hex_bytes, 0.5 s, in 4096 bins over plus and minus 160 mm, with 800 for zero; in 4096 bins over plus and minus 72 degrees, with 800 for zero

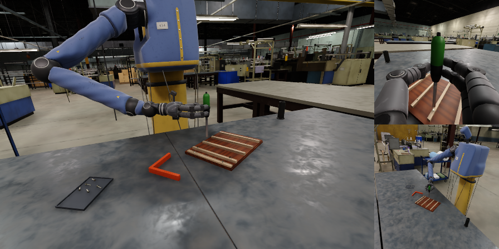R 68 188 774, 98 0 -20, -20 1 -98, 23, tips 0 -23 176, 15 22 178, -15 22 178. Base. Camera 374, -2 31 95, 100 6 0

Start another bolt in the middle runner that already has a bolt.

96FB8B5D77E96E7853F2A800800800800800800800800800800800800
